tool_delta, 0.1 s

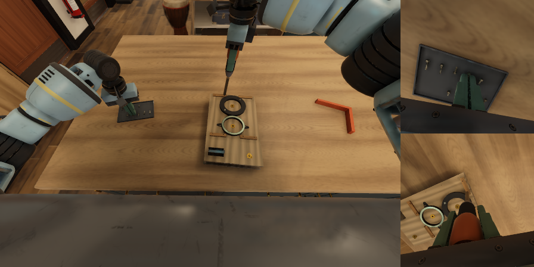R 105 285 449, -2 100 1, 27 0 96, 37. L -285 457 379, 0 100 0, -96 0 -28, 2. Base. Camera 472, 0 86 51, 100 0 0

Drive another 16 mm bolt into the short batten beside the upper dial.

R500500505500500500464 L500500501500500500498 B500500500
